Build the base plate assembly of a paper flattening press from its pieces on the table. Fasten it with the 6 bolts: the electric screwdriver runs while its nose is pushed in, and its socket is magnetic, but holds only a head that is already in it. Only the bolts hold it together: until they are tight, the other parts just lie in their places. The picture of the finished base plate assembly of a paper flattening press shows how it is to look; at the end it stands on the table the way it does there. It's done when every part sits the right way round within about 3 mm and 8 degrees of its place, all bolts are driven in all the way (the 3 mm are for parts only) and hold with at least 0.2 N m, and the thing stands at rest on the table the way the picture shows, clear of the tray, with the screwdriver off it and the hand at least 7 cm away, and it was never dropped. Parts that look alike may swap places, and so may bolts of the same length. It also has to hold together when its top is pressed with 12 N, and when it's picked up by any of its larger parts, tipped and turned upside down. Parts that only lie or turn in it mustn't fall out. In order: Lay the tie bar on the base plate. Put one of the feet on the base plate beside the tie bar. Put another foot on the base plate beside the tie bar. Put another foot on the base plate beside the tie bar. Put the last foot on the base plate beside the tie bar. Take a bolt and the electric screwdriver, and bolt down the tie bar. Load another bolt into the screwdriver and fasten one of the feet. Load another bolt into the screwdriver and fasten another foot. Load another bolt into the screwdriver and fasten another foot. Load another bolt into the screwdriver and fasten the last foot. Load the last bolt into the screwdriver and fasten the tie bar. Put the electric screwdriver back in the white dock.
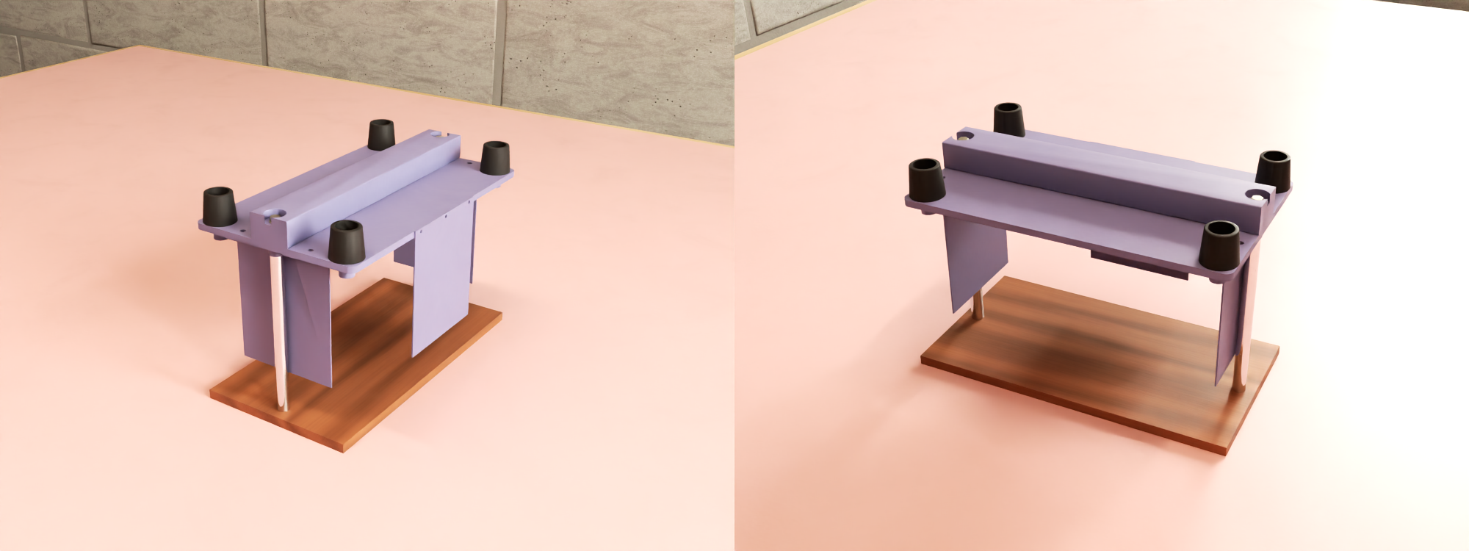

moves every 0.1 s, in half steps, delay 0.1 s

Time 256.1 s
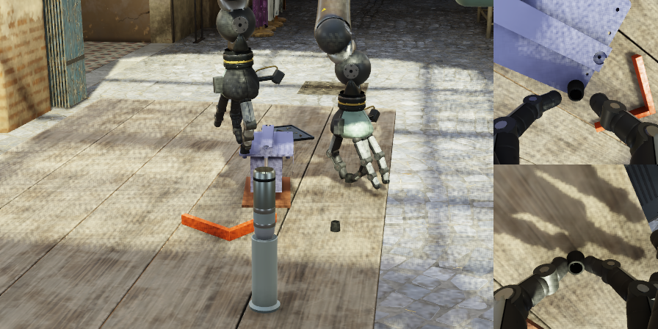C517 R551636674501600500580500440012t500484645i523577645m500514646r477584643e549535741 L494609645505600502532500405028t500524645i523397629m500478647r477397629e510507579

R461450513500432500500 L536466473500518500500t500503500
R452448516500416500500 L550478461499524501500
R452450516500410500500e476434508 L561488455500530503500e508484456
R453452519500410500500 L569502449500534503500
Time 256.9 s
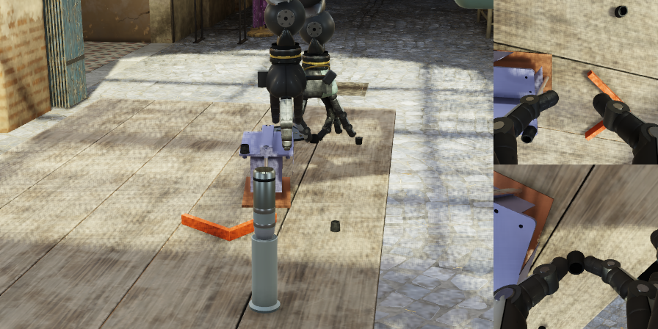C517 R529615682500600501581499559012t500484645i523577645m500514646r477584643e542509745 L518608626503600500489501401034t500526645i523397629m500475647r477397629e514505560

R450454519500410500500e494440500 L562548448500532500500e517524464
R453462519499418501500 L563556447500530500500
R462474517500428500500 L560560450500528503500
R476498514500452500500 L554562457500526503500
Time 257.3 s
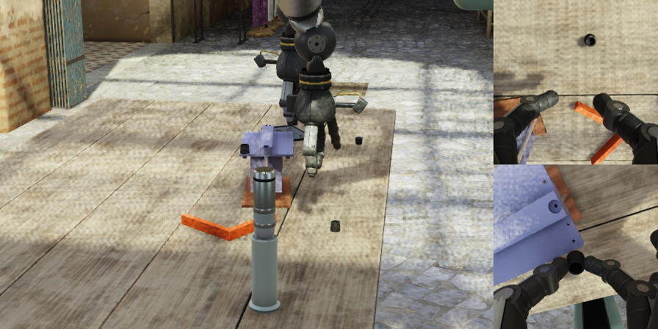C517 R519607686500600500531500595012t500484645i523577645m500514646r477584643e541499745 L531620615502600500467500406034t500526645i523397629m500475647r477397629e519512552

R489516506500476500500 L541562467499520501500
R499522501 L528556479499512501500
R503516500499498501500 L515544490500508500500
R504508501 L507530495e503512503
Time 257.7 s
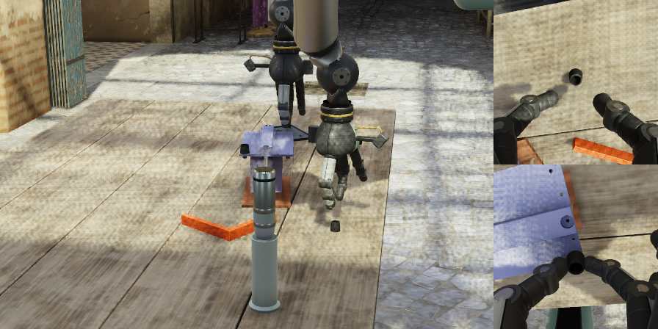C517 R517611686500600500521500598012t500484645i523577645m500514646r477584643e541500745 L537632610501600499456500410034t500526645i523397629m500475647r477397629e522519549

L504516498
L503506503
hold
hold
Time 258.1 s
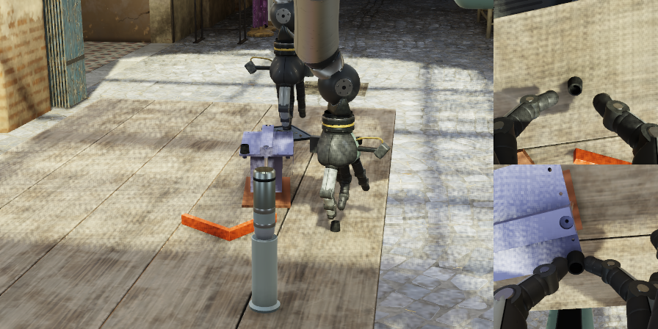C517 R517612686500600500521500598012t500484645i523577645m500514646r477584643e541500745 L537635610501600499456500410034t500526645i523397629m500475647r477397629e522520550

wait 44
R503500500
R504502498
R504506496
R503508497
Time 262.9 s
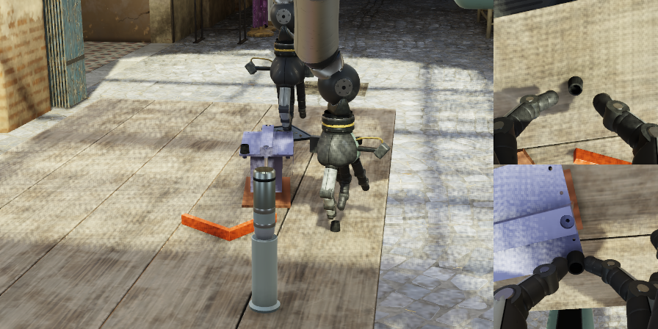C517 R518612686500600500521500598012t500484645i523577645m500514646r477584643e541501744 L537635610501600499456500410034t500526645i523397629m500475647r477397629e522520550

R503508500
hold
Rt500506498m500491497r500504498
Rt500502499m500497499r500501499
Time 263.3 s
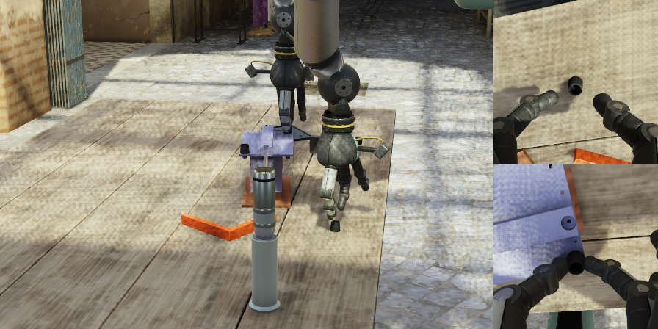C517 R518614685500600500521500598012t500484645i523577645m500514646r477584643e541502744 L537635610501600499456500410034t500526645i523397629m500475647r477397629e522520550

Rt500499500m500501500r500499500
Rr500499501
Rt500499500
Rt500499500m500501500
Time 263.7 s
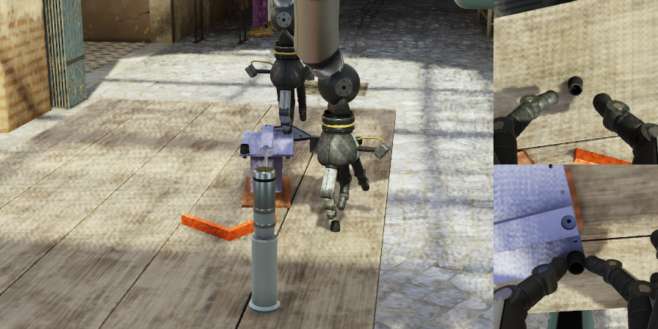C517 R518613685500600500521500598016t500483645i523577645m500516646r477584643e541502744 L537635610501600499456500410034t500526645i523397629m500475647r477397629e522520550

Rt500496500i500505498m500503500r500502499
Rt500493500i500512494m500506500r500509494
Rt500494500i500516491m500505500
Ri500515491r500512491
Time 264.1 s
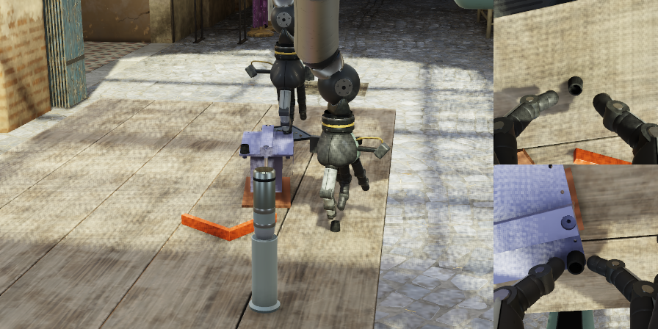C517 R518613685500600500521500598025t500478645i523588640m500521646r477590640e541502744 L537635610501600499456500410034t500526645i523397629m500475647r477397629e522520550

Rt500499500i500513491r500508494
Ri500509493
Ri500505495r500504497
Ri500503497r500504496
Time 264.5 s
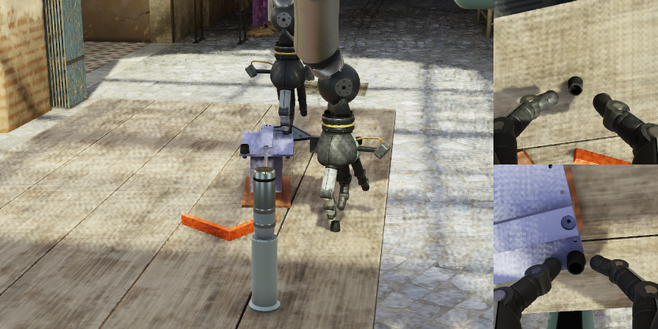C517 R518613685500600500521500598028t500476645i523601631m500522646r477597634e541502744 L537635610501600499456500410034t500526645i523397629m500475647r477397629e522520550

Ri500502498r500504496
hold
Ri500503498r500505495
Ri500504496
Ri500503497
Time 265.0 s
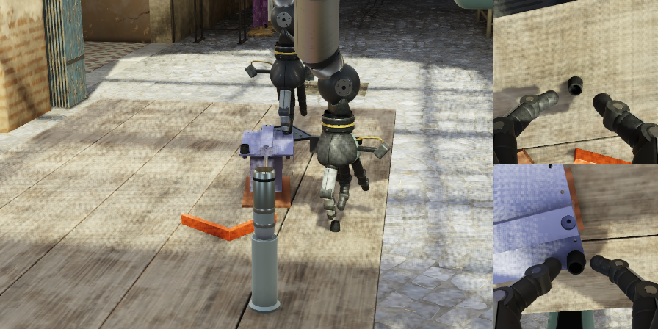C517 R518613685500600500521500598028t500476645i523600631m500522646r477597634e541502744 L537635610501600499456500410034t500526645i523397629m500475647r477397629e522520550

hold
hold
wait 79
L500504500
L497516503
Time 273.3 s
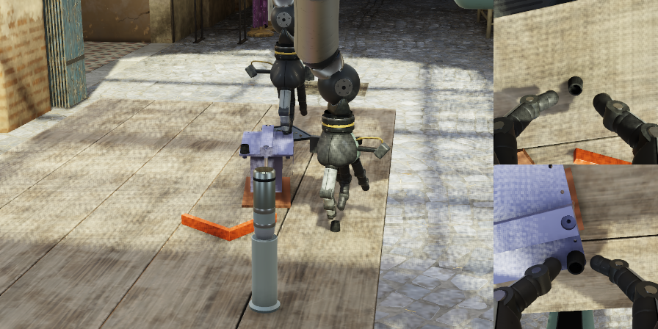C517 R518613685500600500521500598028t500476645i523603629m500522646r477598633e541502744 L537635610501600499456500410034t500526645i523397629m500475647r477397629e522520550

L499526504
L499530504
L499528501
L503522500
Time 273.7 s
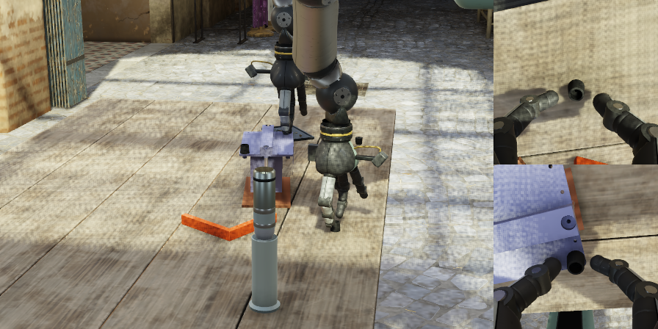C517 R518613685500600500521500598028t500476645i523603629m500522646r477598633e541502744 L536641610501600499456500410034t500526645i523397629m500475647r477397629e522524552

L504510501
L503502500
hold
hold
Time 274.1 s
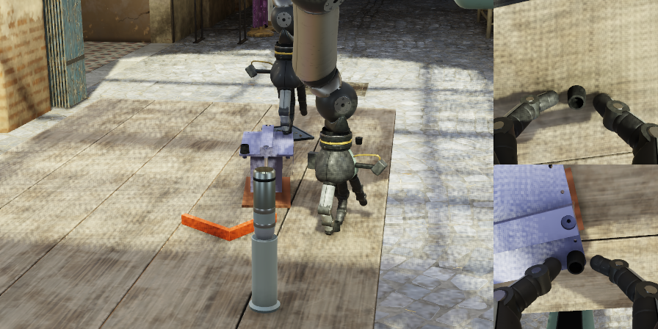C517 R518613685500600500521500598028t500476645i523603629m500522646r477598633e541502744 L536643610501600499456500410033t500526645i523397629m500475646r477397629e522525552

Lt500497500m500503500
Lt500493500m500507500
Lt500490500m500510500
Lt500489500m500512500
L501500501t500497499m500504499r500501501
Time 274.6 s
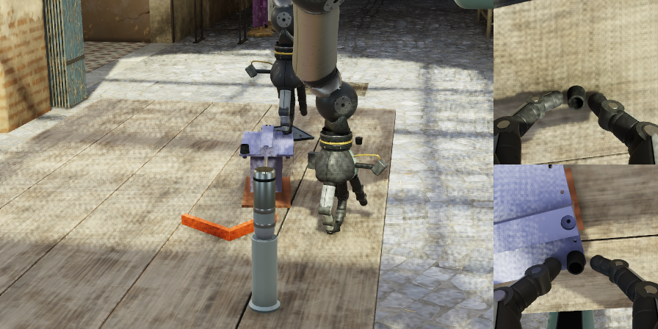C517 R518613685500600500521500598028t500476645i523603629m500522646r477598633e541502744 L536643610501600499456500410017t500519645i523397629m500484647r477397629e522525552

Lt500493498i500503502m500509497r500504503
Lt500491496i500506505m500514494r500506505
Lt500491497i500506505r500506505
Lt500491497i500506505r500506505
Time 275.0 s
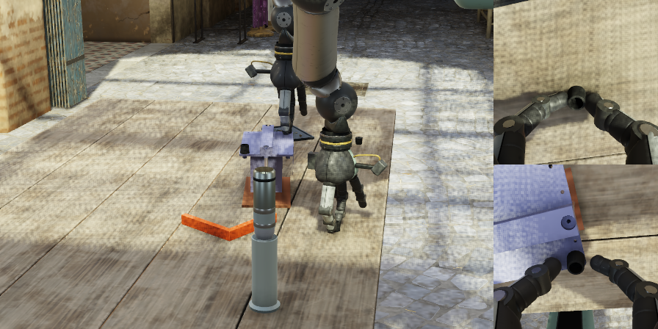C517 R518614685500600500521500598028t500476645i523603629m500522646r477598633e541502744 L536643610501600499456500410013t500517644i523402633m500486646r477402633e522525552

Li500506505r500506505
Li500507505r500507505
Li500507505r500507504
Li500504503r500504503
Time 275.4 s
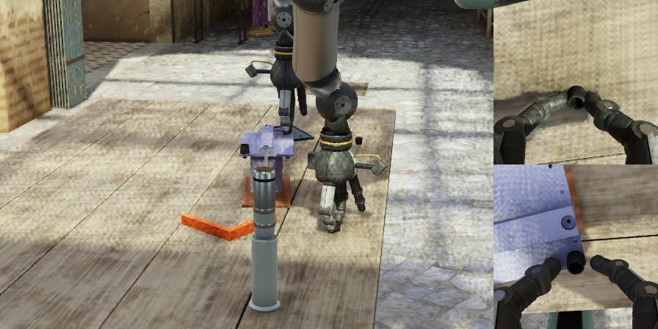C517 R518613685500600500521500598028t500476645i523603629m500522646r477598633e541502744 L536643610501600499456500410012t500516644i523410639m500486646r477411640e522525552

Li500504502r500505503
Li500501500r500505503
Lr500502501
Li500504502r500502501
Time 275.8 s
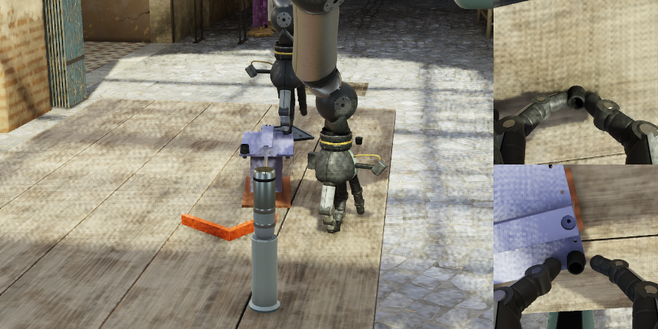C517 R518613685500600500521500598028t500476645i523603629m500522646r477598633e541502744 L536643610501600499456500410012t500516644i523413641m500486646r477415642e522525552

Li500506503r500502501
Li500506503
Li500505502r500502501
Li500504502
Li500503502r500502501
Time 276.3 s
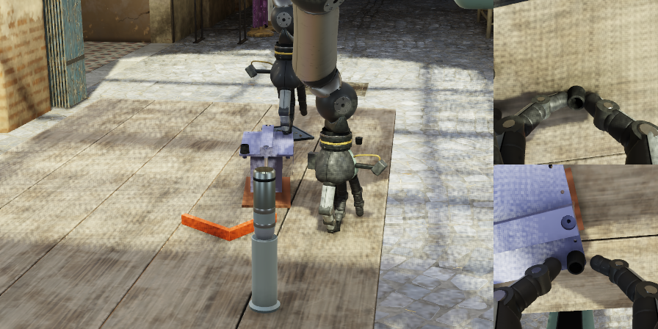C517 R518613685500600500521500598028t500476645i523603629m500522646r477598633e541502744 L536643610501600499456500410012t500516644i523421644m500486646r477417643e522525552

Li500502501
hold
hold
Lr500501500
hold
Lr500501500
Lr500502501
Lr500503501
Lr500502501
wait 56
R501494501 L501496501
R503488500 L501488501
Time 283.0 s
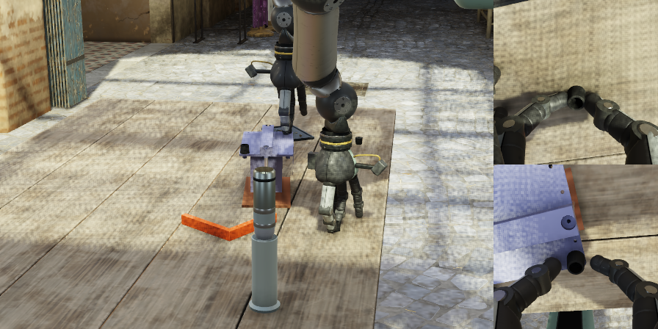C517 R518613685500600500521500598028t500476645i523603629m500522646r477598633e541502744 L536643610501600499456500410012t500516644i523422645m500486646r477422645e522525552

R501476501 L502476504
R503468506500504500500t500499500m500501500 L503464511
R513470518500518500500t500497500m500503500 L507456525
R527480533500534500500 L513452539e477480536
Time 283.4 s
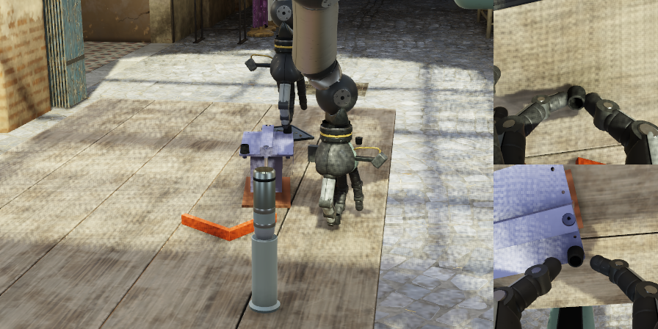C517 R518608686500600500523500597029t500476645i523603629m500522646r477598633e542498747 L536637612501600499456500410012t500516644i523422645m500486646r477422645e521522553

R540498554500556500500 L515446557
R549514570500576500500 L514440573
R557524580500586500500 L506440579
R560524583500590500500e562520574 L494444577
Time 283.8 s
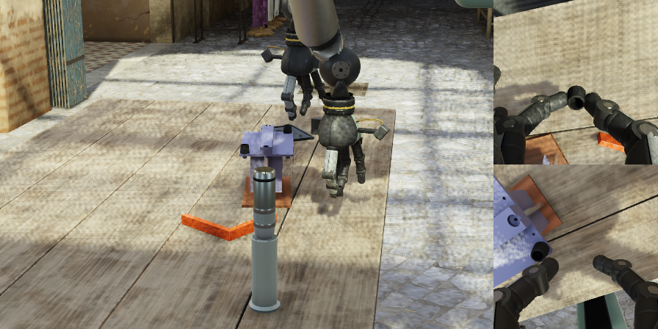C517 R527609699499600500565500576034t500474645i523603629m500525646r477598633e551502761 L539626625501600499456500410012t500516644i523422645m500486646r477422645e515518566

R561524584500592497500 L486448577
R558524581500590497500 L482454579
R554524580500588500500 L476460576e482470576
R550522579501584501500e581514556 L472464572e484452576
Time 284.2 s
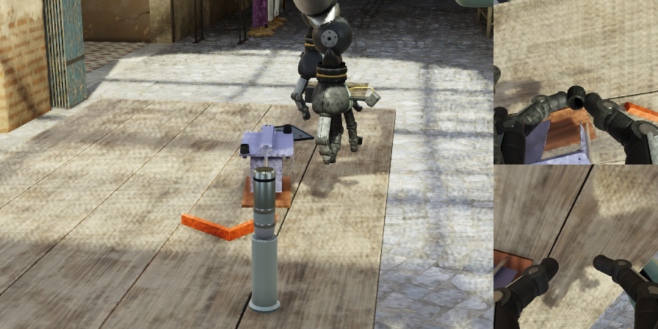C517 R539615717500600500598500518034t500474645i523603629m500525646r477598633e568506777 L535615642501600499456500410012t500516644i523422645m500486646r477422645e510512582

R551524580500584500500 L463468572e491452571
R553526582500588500500 L456472574500500500500
R560530583501590499500 L452478575
R558524581501588499500 L446478576
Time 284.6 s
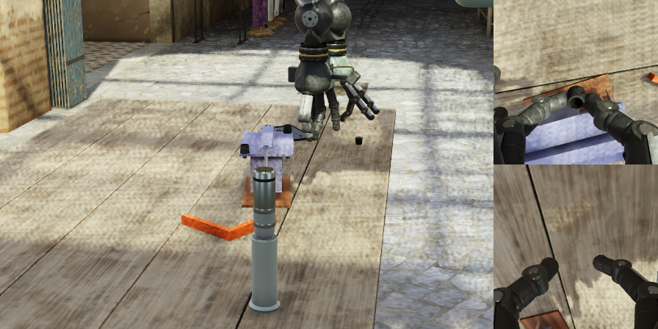C517 R551621735500600500589500454034t500474645i523603629m500525646r477598633e589508787 L527609658501600498456499410012t500516644i523422645m500486646r477422645e509505597

R561522584500590500500 L436482575
R563522583500590500500 L428482572
R558524579500584500500 L422486569
R548526569500572500500 L422496564e517492570
